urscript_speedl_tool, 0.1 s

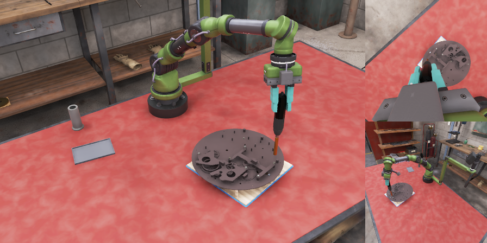R 245 632 913, 1 97 -23, -100 -1 -5, 28. Camera 917, -4 59 81, 100 6 0

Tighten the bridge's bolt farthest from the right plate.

speedl(in_tool([-0.022, -0.007, 0.062, 0.00, 0.00, 0.00]), a=5)
rq_move(255)
